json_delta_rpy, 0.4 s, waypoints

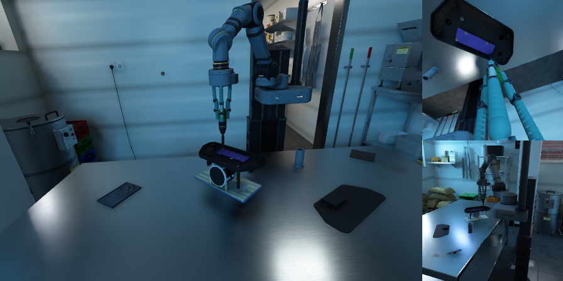R 431 -361 277, -3 0 -100, 37 -93 -1, 35. Base. Camera 1288 -438 512, -93 2 -37, 5 100 -5

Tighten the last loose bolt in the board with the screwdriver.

{"arm": {"position": {"x": 0.1, "y": 1.3, "z": -4.9}, "rotation": {"roll": 0.6, "pitch": 0.4, "yaw": 0.1}, "grip": 0.00}, "base": {"forward": 0.0, "left": -0.1, "turn_left": 0.0}}
